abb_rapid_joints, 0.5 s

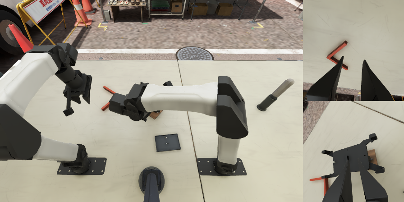R joints 72 20 89 67 136 -66, 314 -12 165, 70 -19 -69, -55 -76 -35, 18. L joints -1 -13 107 72 89 -1, 288 304 159, 25 -1 -97, 0 100 -1, 40. Camera -85 0 639, 62 0 -78, 0 -100 0
T_ROB_R: MoveAbsJ [71.7,20.1,89.2,67.2,136.4,-65.6], vmax, fine, tool0;
T_ROB_R: g_MoveTo 17.9;
T_ROB_L: MoveAbsJ [-1.3,-13.0,106.7,71.8,89.3,-1.1], vmax, fine, tool0;
T_ROB_L: g_MoveTo 40.3;

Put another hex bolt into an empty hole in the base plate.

T_ROB_R: MoveAbsJ [69.0,6.5,96.6,65.0,122.8,-41.0], vmax, fine, tool0;
T_ROB_R: g_MoveTo 14.9;
